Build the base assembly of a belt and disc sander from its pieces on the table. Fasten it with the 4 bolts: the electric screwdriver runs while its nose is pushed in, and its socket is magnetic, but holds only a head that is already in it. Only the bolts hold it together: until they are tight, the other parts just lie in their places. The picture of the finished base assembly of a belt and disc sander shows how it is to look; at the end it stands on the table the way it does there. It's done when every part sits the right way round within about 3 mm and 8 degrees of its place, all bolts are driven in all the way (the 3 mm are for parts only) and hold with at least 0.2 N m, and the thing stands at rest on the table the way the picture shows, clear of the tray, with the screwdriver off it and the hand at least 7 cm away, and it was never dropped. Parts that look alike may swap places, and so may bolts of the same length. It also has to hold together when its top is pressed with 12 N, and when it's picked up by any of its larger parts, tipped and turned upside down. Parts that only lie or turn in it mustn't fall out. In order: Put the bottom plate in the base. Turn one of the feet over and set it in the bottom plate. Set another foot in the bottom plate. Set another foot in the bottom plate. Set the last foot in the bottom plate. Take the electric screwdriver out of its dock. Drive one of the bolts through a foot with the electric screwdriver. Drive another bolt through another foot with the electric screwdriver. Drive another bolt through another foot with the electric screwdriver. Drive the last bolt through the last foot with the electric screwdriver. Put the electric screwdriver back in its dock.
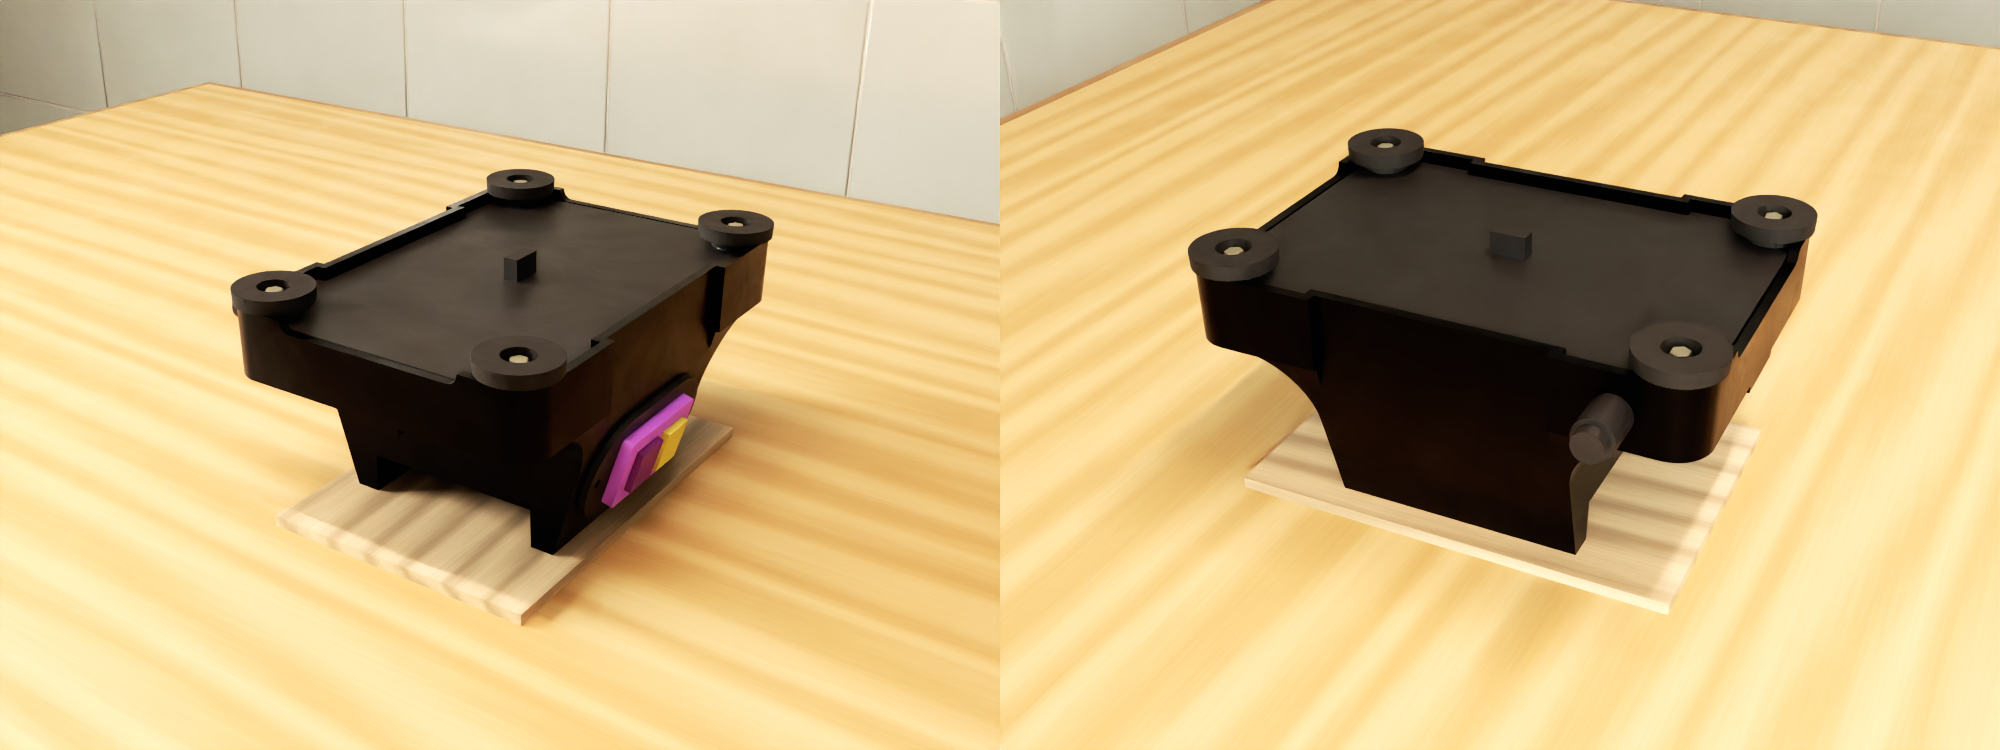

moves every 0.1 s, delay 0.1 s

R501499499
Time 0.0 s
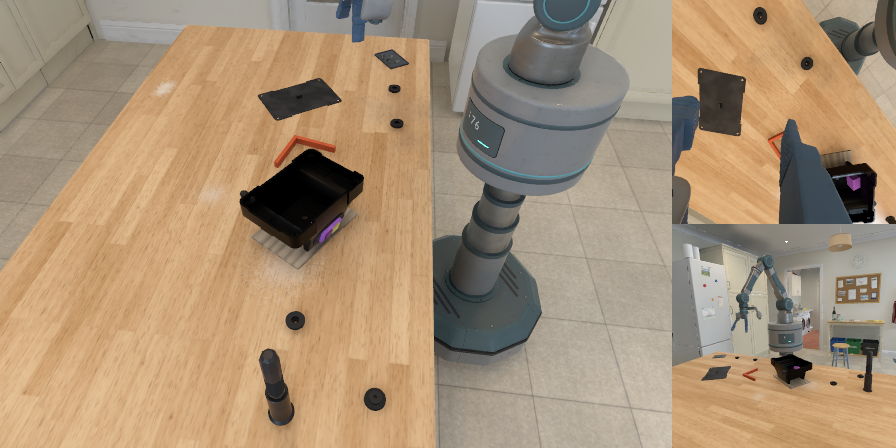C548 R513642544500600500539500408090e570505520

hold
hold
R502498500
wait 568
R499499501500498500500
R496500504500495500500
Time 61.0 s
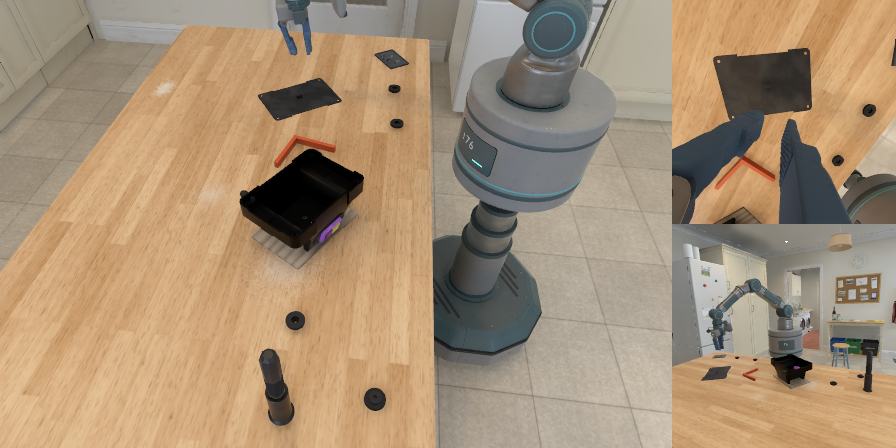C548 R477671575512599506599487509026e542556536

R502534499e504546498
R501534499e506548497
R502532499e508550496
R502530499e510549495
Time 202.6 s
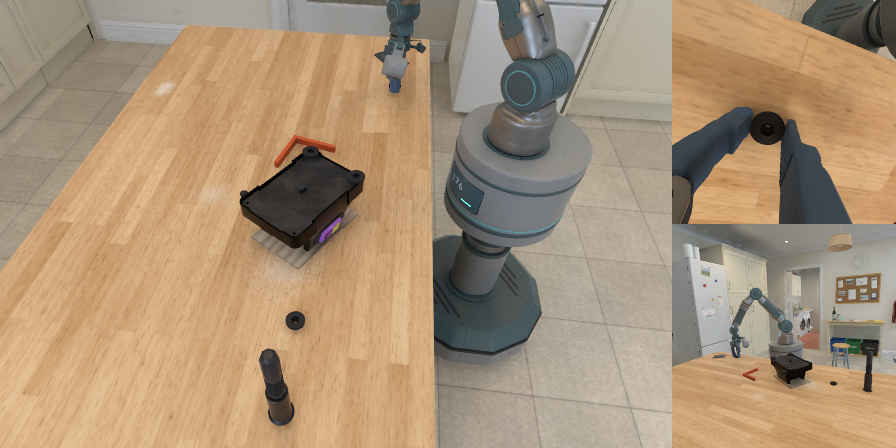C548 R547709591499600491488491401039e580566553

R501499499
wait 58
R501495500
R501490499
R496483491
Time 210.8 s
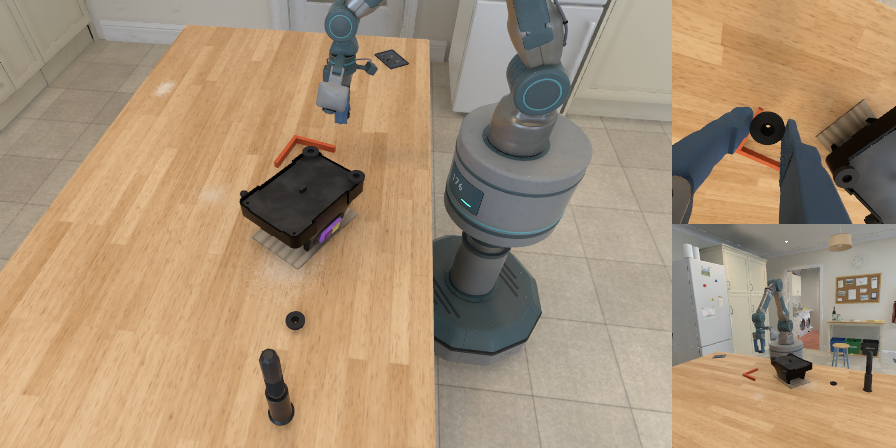C548 R501676499499600494488494401039e575552500

R483488450
R484489450
R485490450
R485491450
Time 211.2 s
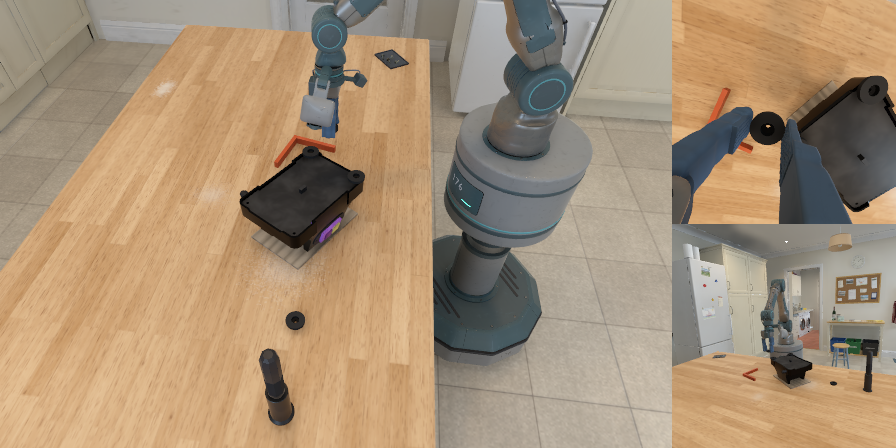C548 R494672477499600494488494401039e572553492

R485492450
R486493449
R487494449
R488495449499501501500
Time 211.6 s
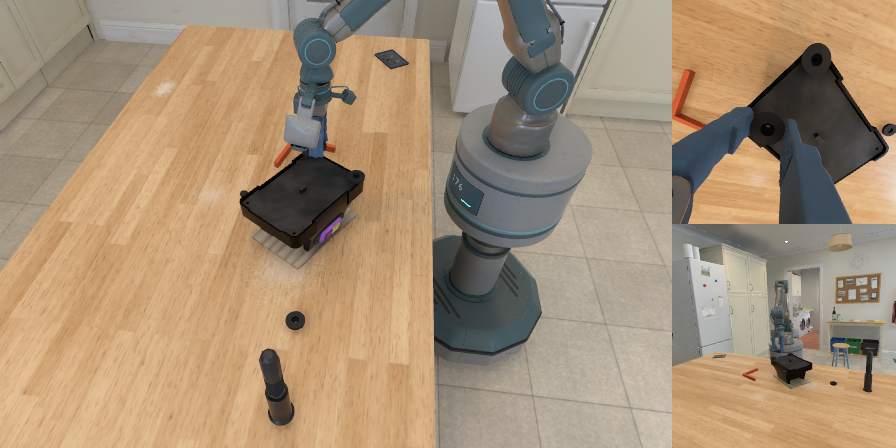C548 R488669455499600494488494401039e567557483

R488497449
R489498449498500500500
R490500449
R491502449
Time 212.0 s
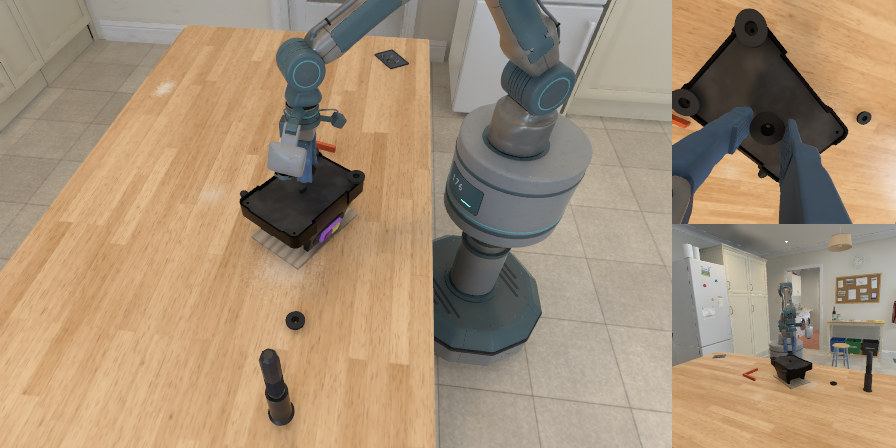C548 R483668432499600493487493401039e562564473

R491504449
R492507451
R494511456
R496515468498500501500
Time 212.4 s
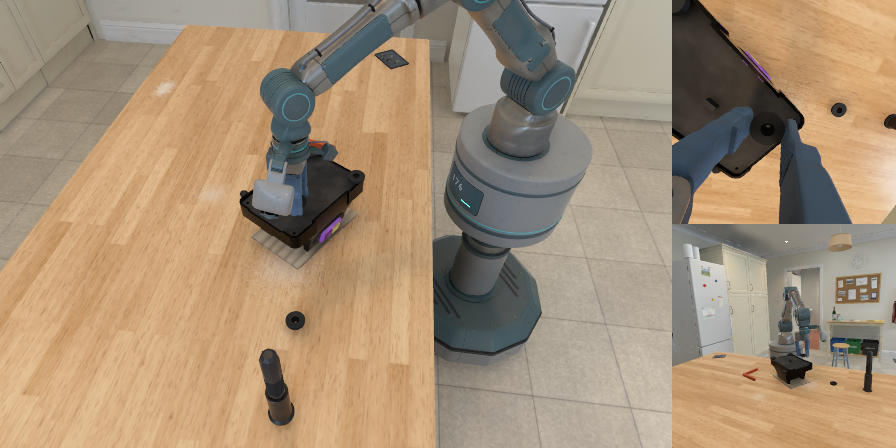C548 R479672411499600493487493401039e556573461

R498517481
R499513492
R500508499
hold
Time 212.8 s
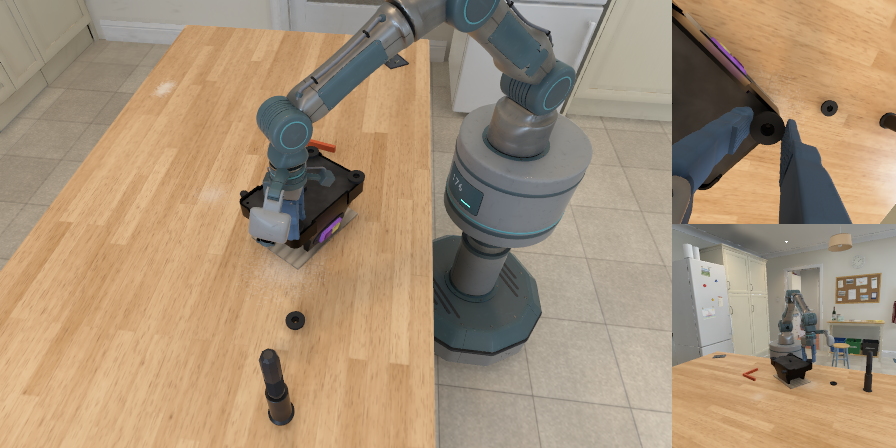C548 R478678405499600491487491401039e554577458

R501500502
hold
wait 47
R500500501
R500501502
